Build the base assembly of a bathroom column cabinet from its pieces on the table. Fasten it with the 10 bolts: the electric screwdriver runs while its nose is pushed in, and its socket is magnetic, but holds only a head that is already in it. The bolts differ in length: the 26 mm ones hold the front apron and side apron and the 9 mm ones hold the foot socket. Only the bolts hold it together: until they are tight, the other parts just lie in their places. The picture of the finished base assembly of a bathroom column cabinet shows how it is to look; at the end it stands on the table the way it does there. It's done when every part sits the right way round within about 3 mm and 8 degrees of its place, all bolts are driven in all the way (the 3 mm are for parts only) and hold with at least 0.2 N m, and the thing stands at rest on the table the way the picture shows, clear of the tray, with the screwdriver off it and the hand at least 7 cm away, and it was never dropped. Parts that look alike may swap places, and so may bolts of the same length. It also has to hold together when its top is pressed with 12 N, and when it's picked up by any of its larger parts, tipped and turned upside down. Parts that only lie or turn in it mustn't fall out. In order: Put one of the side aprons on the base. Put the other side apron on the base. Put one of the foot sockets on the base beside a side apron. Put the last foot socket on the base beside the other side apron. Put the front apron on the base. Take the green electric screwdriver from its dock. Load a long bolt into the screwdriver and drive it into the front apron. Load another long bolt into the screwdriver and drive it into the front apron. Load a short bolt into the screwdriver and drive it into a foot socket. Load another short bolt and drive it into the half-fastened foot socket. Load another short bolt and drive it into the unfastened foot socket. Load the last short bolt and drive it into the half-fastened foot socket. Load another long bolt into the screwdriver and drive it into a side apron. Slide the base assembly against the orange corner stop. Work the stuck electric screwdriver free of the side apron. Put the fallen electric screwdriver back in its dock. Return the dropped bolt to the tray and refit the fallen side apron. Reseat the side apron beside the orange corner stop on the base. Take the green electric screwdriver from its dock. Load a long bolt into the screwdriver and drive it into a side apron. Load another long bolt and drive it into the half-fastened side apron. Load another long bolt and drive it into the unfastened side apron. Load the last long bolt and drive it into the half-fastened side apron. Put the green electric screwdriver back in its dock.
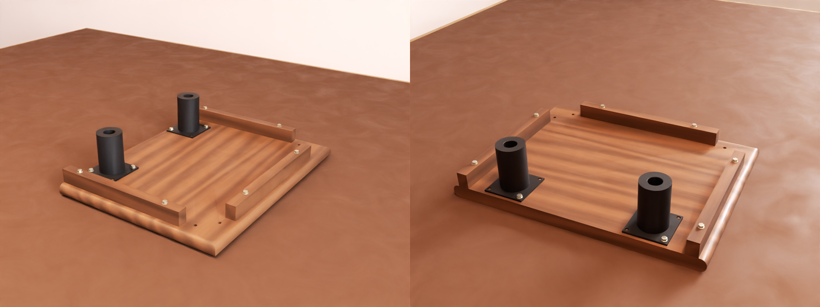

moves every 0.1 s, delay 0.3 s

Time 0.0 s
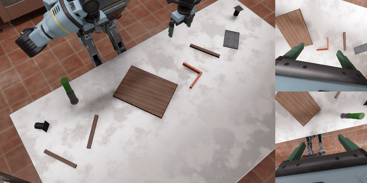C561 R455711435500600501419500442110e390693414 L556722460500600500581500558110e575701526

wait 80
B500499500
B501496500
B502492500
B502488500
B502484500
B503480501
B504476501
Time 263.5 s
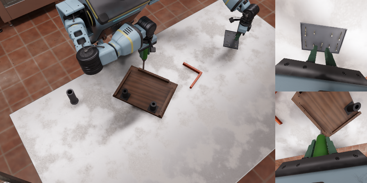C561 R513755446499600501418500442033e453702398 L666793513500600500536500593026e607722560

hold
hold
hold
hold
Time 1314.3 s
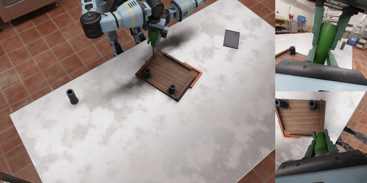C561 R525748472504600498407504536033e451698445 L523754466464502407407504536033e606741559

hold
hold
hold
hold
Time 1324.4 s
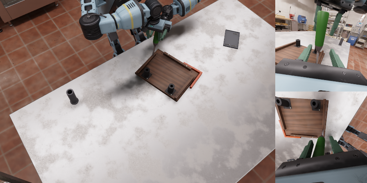C561 R526751472508600497407509537054e450700445 L530762484464502407407503536060e613746577

hold
hold
hold
hold
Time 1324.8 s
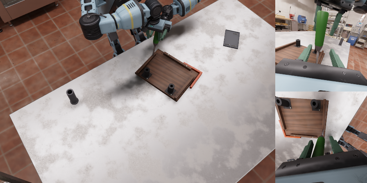C561 R526751472508600497407509537054e450700445 L530762484464502407407503536060e613746577

hold
hold
hold
hold
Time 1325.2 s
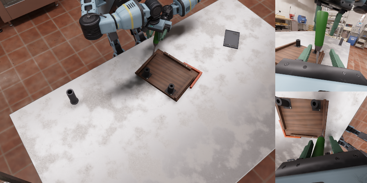C561 R526751472508600497407509537054e450700445 L530762484464502407407503536060e613746577

hold
hold
hold
hold
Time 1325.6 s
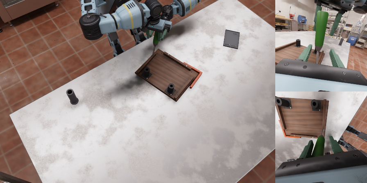C561 R526751472508600497407509537054e450700445 L530762484464502407407503536060e613746577

hold
hold
hold
hold
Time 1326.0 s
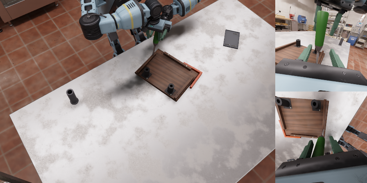C561 R526751472508600497407509537054e450700445 L530762484464502407407503536060e613746577

hold
hold
hold
hold
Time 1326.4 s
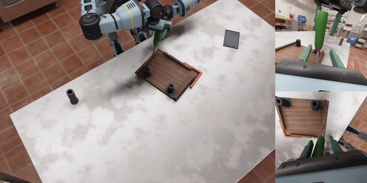C561 R526751472508600497407509537054e450700445 L530762484464502407407503536060e613746577

hold
hold
hold
hold
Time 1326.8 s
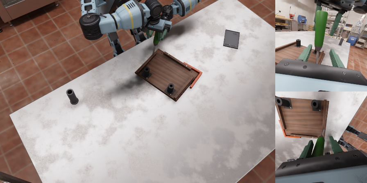C561 R526751472508600497407509537054e450700445 L530762484464502407407503536060e613746577

hold
hold
hold
hold
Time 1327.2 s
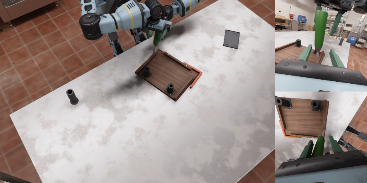C561 R526751472508600497407509537054e450700445 L530762484464502407407503536060e613746577

hold
hold
hold
hold
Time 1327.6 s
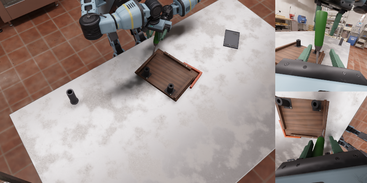C561 R526751472508600497407509537054e450700445 L530762484464502407407503536060e613746577

hold
hold
hold
hold
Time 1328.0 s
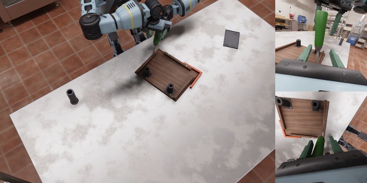C561 R526751472508600497407509537054e450700445 L530762484464502407407503536060e613746577

hold
hold
hold
hold
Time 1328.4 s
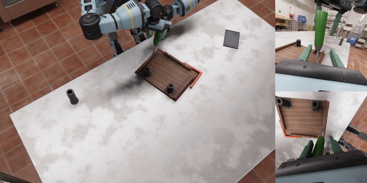C561 R526751472508600497407509537054e450700445 L530762484464502407407503536060e613746577

hold
hold
hold
hold
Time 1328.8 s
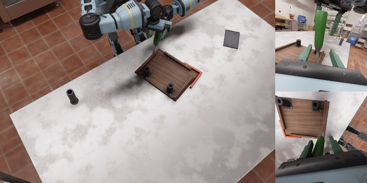C561 R526751472508600497407509537054e450700445 L530762484464502407407503536060e613746577

hold
hold
hold
hold
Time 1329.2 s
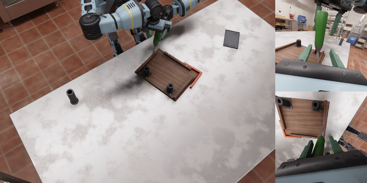C561 R526751472508600497407509537054e450700445 L530762484464502407407503536060e613746577

hold
hold
hold
hold
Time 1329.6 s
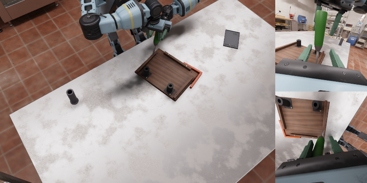C561 R526751472508600497407508537054e450700445 L530762484464502407407503536060e613746577

hold
hold
hold
hold
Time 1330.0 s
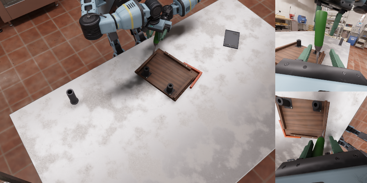C561 R526751472508600497407508537054e450700445 L530762484464502407407503536060e613746577

hold
hold
hold
hold
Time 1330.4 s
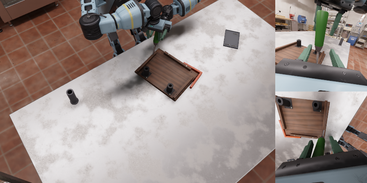C561 R526751472508600497407509537054e450700445 L530762484464502407407503536060e613746577

hold
hold
hold
hold
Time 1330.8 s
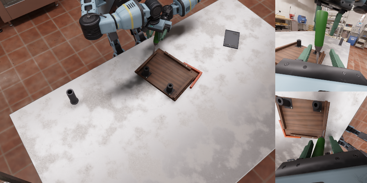C561 R526751472508600497407509537054e450700445 L530762484464502407407503536060e613746577

hold
hold
hold
hold
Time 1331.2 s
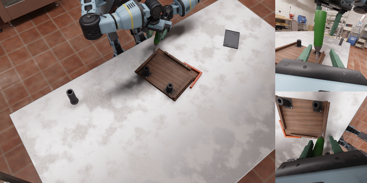C561 R526751472508600497407509537054e450700445 L530762484464502407407503536060e613746577

hold
hold
hold
hold
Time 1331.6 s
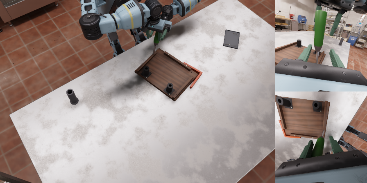C561 R526751472508600497407509537054e450700445 L530762484464502407407503536060e613746577

hold
hold
hold
hold
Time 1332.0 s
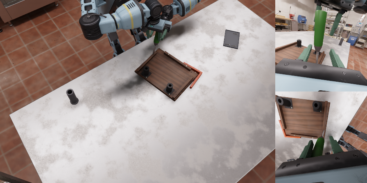C561 R526751472508600497407509537054e450700445 L530762484464502407407503536060e613746577

hold
hold
hold
hold
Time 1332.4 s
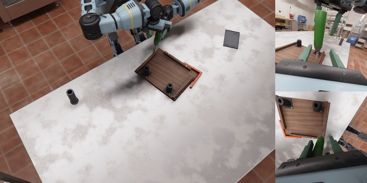C561 R526751472508600497407509537054e450700445 L530762484464502407407503536060e613746577

hold
hold
hold
hold
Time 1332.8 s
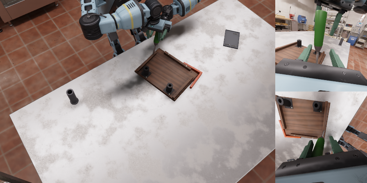C561 R526751472508600497407508537054e450700445 L530762484464502407407503536060e613746577

hold
hold
hold
hold
